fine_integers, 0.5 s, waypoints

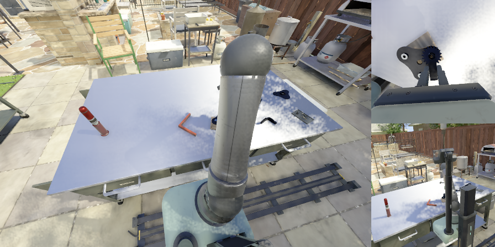R 453 -240 96, -3 -2 -100, 62 -78 0, 20. Base. Head -13 52. Camera 6 133 651, 60 -14 -78, -23 -97 0
45327,-23976,9616,29570,10358,-576,1989,0,0,0,-2335,9025

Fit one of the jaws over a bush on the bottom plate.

44879,-24117,9059,29727,10396,-171,1037,0,-1,0,-2333,9025
